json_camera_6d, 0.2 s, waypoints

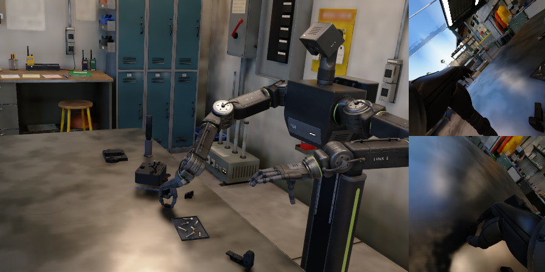R -140 261 1522, -6 96 28, -91 -17 38, 15, tips 12 21 105, 13 61 106, 5 37 62, -8 34 55, -18 33 50. L 180 158 1077, -48 85 22, 87 44 21, 81, tips 12 28 93, 18 -106 93, 3 -106 95, -10 -106 92, -25 -102 73. Base. Camera 699, 6 -96 -28
{"right": {"position": [-0.140, 0.261, 1.522], "rotation": [-0.412, 0.229, -0.882, -0.909, -0.166, 0.381], "gripper": 0.015, "thumb": [0.012, 0.021, 0.105], "index": [0.013, 0.061, 0.106], "middle": [0.005, 0.037, 0.062], "ring": [-0.008, 0.034, 0.055], "little": [-0.018, 0.033, 0.050]}, "left": {"position": [0.180, 0.158, 1.077], "rotation": [-0.080, -0.288, 0.954, 0.872, 0.443, 0.207], "gripper": 0.081, "thumb": [0.012, 0.028, 0.093], "index": [0.018, -0.106, 0.093], "middle": [0.003, -0.106, 0.095], "ring": [-0.010, -0.106, 0.092], "little": [-0.025, -0.102, 0.073]}, "base": [0.000, 0.000, 0.000]}

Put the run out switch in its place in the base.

{"right": {"position": [-0.140, 0.262, 1.522], "rotation": [-0.411, 0.230, -0.882, -0.910, -0.163, 0.382], "gripper": 0.008, "thumb": [0.012, 0.025, 0.105], "index": [0.013, 0.055, 0.106], "middle": [0.005, 0.037, 0.063], "ring": [-0.008, 0.034, 0.055], "little": [-0.018, 0.033, 0.050]}, "left": {"position": [0.180, 0.158, 1.077], "rotation": [-0.080, -0.288, 0.954, 0.872, 0.443, 0.207], "gripper": 0.081, "thumb": [0.012, 0.028, 0.093], "index": [0.018, -0.106, 0.094], "middle": [0.003, -0.107, 0.094], "ring": [-0.010, -0.107, 0.092], "little": [-0.024, -0.103, 0.073]}, "base": [0.000, 0.000, 0.000]}
